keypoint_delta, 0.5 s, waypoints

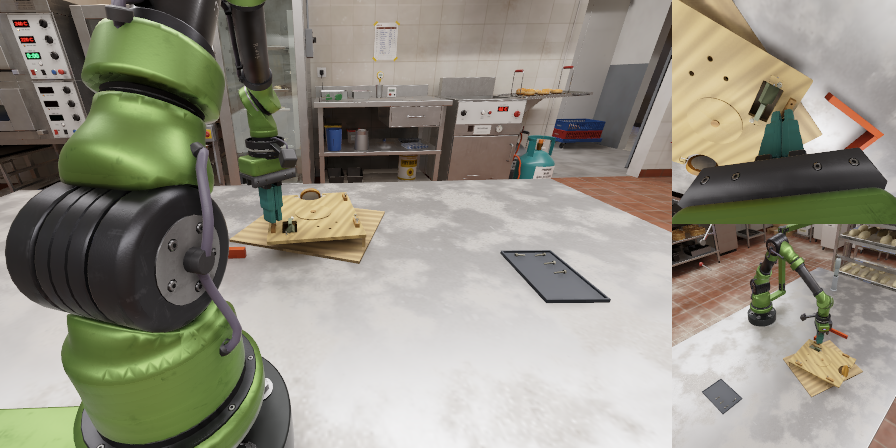R -131 250 579, 0 100 0, -69 0 -73, 5. Camera 314, -1 43 90, 100 1 0

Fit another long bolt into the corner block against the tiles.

R498501501487499513513499486
